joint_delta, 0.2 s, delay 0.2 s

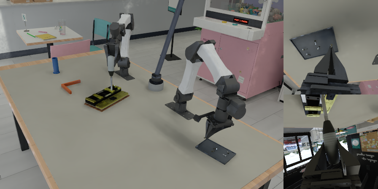R joints 46 -28 126 21 90 0, 296 -57 203, 61 62 -50, -71 70 1, 37. L joints -78 14 106 62 87 84, 178 595 53, 5 -4 -100, -31 -95 2, 2. Camera 965 1171 723, -52 -72 -45, -82 58 3

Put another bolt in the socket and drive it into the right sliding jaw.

R518505427536516499490 L565472537529430431498
